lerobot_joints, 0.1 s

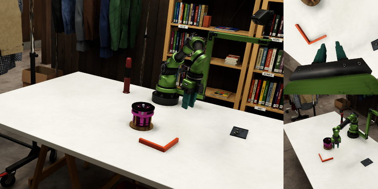R joints -52 47 -39 59 -9 104 -82, 444 275 178, -4 -9 -100, -93 36 0, 32. Camera 1676 620 633, -86 -40 -32, -45 89 9
{"j1.pos": -51.9, "j2.pos": 47.1, "j3.pos": -39.0, "j4.pos": 58.6, "j5.pos": -9.2, "j6.pos": 104.1, "j7.pos": -82.1, "grip.pos": 34}

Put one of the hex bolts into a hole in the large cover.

{"j1.pos": -54.8, "j2.pos": 48.5, "j3.pos": -34.3, "j4.pos": 55.0, "j5.pos": -12.7, "j6.pos": 104.1, "j7.pos": -90.6, "grip.pos": 34}
